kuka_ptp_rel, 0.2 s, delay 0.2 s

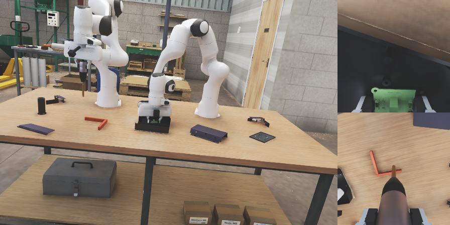R joints 18 -20 -21 139 -8 60 16, 499 -390 329, 0 0 -100, -24 -97 0, 37. L joints 66 27 -12 138 20 17 52, 367 -8 24, 0 0 -100, -28 96 0, 44. Camera 1781 46 527, -95 2 -30, -1 99 10

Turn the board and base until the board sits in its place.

R: GRIP(27.1)
L: PTP_REL {A1 1.51, A2 0.77, A3 -1.36, A4 -1.08, A5 1.42, A6 0.45, A7 5.49}
L: GRIP(34.1)
